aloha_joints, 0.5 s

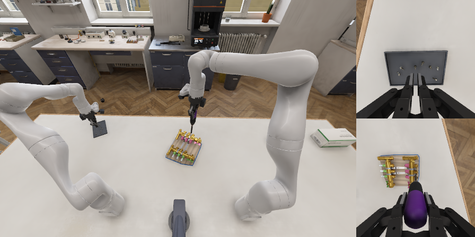R joints 8 32 -40 78 20 76 17, 480 -72 264, 0 1 -100, 91 -42 0, 35. L joints -50 58 -39 74 37 61 69, 558 627 56, 0 -1 -100, -89 -45 0, 7. Camera -81 2 826, 68 2 -73, 3 -100 0
[-0.872, 1.006, -0.680, 1.299, 0.650, 1.059, 1.207, 0.08, 0.137, 0.565, -0.698, 1.368, 0.355, 1.335, 0.301, 0.41]

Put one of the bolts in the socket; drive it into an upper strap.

[-0.872, 1.006, -0.681, 1.299, 0.650, 1.059, 1.207, 0.10, 0.135, 0.578, -0.689, 1.411, 0.364, 1.280, 0.291, 0.00]
